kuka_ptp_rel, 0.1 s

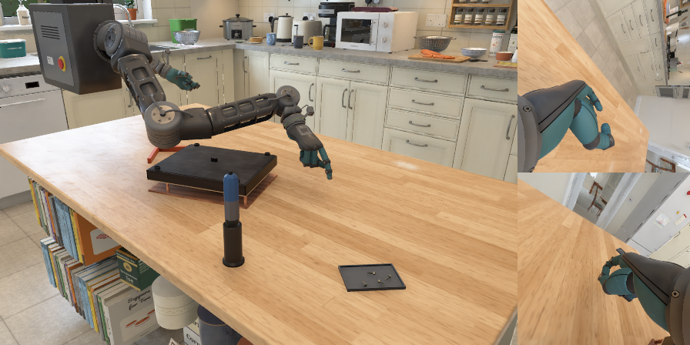R joints -23 50 38 93 8 -94 81, 276 -789 64, -4 -14 -99, -31 -94 15, 0, tips 33 78 95, 29 110 121, 6 40 64, -10 38 59. L joints 53 62 -72 114 98 -21 96, 516 76 180, 0 -100 0, -71 0 71, 17, tips 17 -25 106, 17 -69 107, 6 -44 74, -10 -40 66. Torso joints 282. Base. Camera -602 -1475 521, 64 66 -38, 72 -70 -1

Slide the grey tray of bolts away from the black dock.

R: PTP_REL {A1 -1.63, A2 -0.66, A3 3.00, A4 -0.91, A5 0.32, A6 2.13, A7 -2.37}
L: GRIP(16.6)
